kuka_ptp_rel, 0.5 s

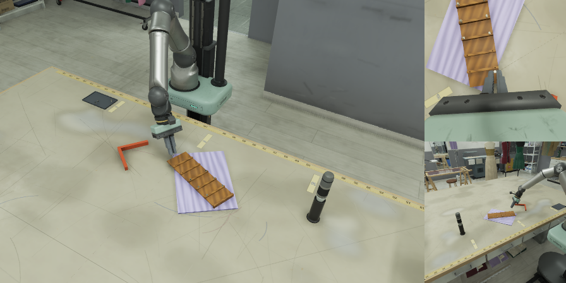R joints -6 32 19 102 13 29 -53, 569 263 83, 19 37 -91, 89 -46 0, 6. Torso joints 406. Base. Camera 1449 851 1030, -69 -33 -65, -47 88 5

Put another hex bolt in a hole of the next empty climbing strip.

PTP_REL {A1 -1.67, A2 8.67, A3 2.80, A4 -6.86, A5 0.09, A6 -3.22, A7 -3.48}
GRIP(0.0)
